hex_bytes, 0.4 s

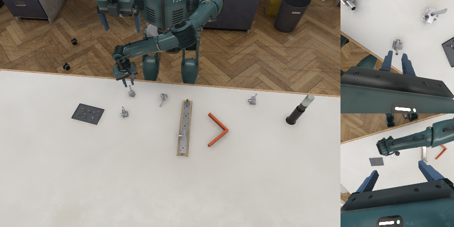R -193 552 706, 0 100 1, 99 0 -12, 110. L -245 940 755, 0 100 0, -93 0 -37, 26. Base. Camera 1035, -3 86 52, 100 3 0

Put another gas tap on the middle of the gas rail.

8008008008008008000007F67FA853800800800C39800800800
